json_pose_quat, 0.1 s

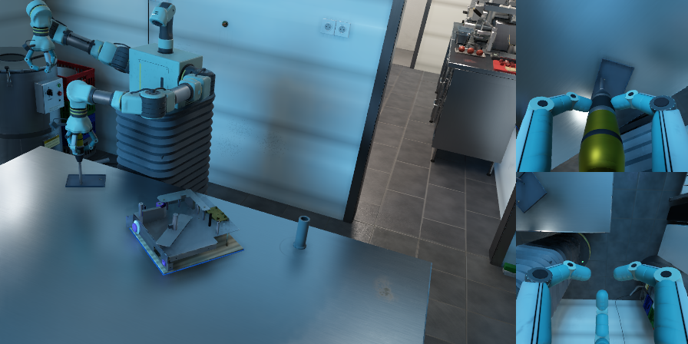R 356 -371 348, 0 0 -100, -34 -94 0, 36, tips 0 -26 133, 23 13 133, -22 13 133. L 515 -13 146, 4 -1 -100, -5 -100 1, 28, tips 0 23 132, 17 -13 131, -21 -6 130. Base. Camera 1734 1353 1025, -80 -39 -46, -49 86 11
{"right": {"position": [0.356, -0.371, 0.348], "rotation": [0.001, -0.985, 0.173, 0.003], "gripper": 0.036, "thumb": [0.000, -0.026, 0.133], "index": [0.023, 0.013, 0.133], "middle": [-0.022, 0.013, 0.133]}, "left": {"position": [0.515, -0.013, 0.146], "rotation": [0.003, 0.999, -0.025, 0.019], "gripper": 0.028, "thumb": [0.000, 0.023, 0.132], "index": [0.017, -0.013, 0.131], "middle": [-0.021, -0.006, 0.130]}, "base": [0.000, 0.000, 0.000]}

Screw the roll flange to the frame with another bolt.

{"right": {"index": [0.023, 0.014, 0.133]}, "left": {"position": [0.513, -0.010, 0.145], "rotation": [-0.001, 0.984, 0.179, 0.020], "gripper": 0.013, "thumb": [0.000, 0.007, 0.124], "index": [-0.004, 0.002, 0.112], "middle": [0.000, 0.003, 0.113]}}
